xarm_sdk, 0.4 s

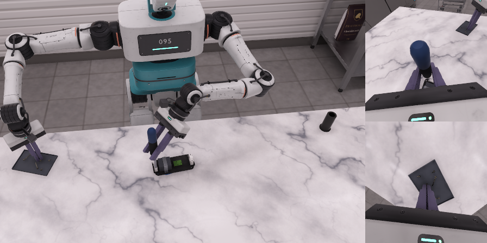R 364 -550 775, 0 0 -100, 51 -86 0, 2. L 506 -105 901, 34 -61 -71, -87 -49 0, 31. Base. Camera 1164 -100 1821, -65 11 -76, 16 99 0
right.set_servo_cartesian([363.6, -550.4, 775.0, -179.9, 0.0, 30.4])
right.set_gripper_position(12)
left.set_servo_cartesian([506.2, -105.3, 901.4, 179.8, -44.6, -60.5])
left.set_gripper_position(203)
base.move(0.0, 0.0, 0.0)

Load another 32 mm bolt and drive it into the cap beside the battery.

right.set_servo_cartesian([363.5, -550.4, 774.1, -179.8, 0.1, 30.4])
right.set_gripper_position(0)
left.set_servo_cartesian([508.7, -106.7, 934.4, 180.0, -44.9, -60.6])
left.set_gripper_position(0)
base.move(-0.1, 0.0, 0.0)
